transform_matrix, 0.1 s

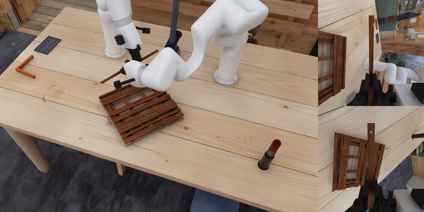R 351 -59 281, 23 39 -89, 44 77 45, 11. L 435 -72 271, -44 -77 -46, -23 -40 89, 7. Camera 1209 348 1122, -59 -21 -78, -32 95 -1
right matrix: -0.867 0.442 0.230 0.351 0.499 0.773 0.391 -0.059 -0.005 0.454 -0.891 0.281; gripper: 0.011
left matrix: 0.866 -0.231 -0.443 0.435 -0.500 -0.399 -0.769 -0.072 0.001 0.887 -0.461 0.271; gripper: 0.007

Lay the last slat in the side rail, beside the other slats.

right matrix: -0.867 0.440 0.232 0.351 0.498 0.774 0.392 -0.059 -0.007 0.455 -0.890 0.281; gripper: 0.000
left matrix: 0.866 -0.231 -0.444 0.435 -0.501 -0.399 -0.768 -0.072 0.000 0.887 -0.461 0.271; gripper: 0.024
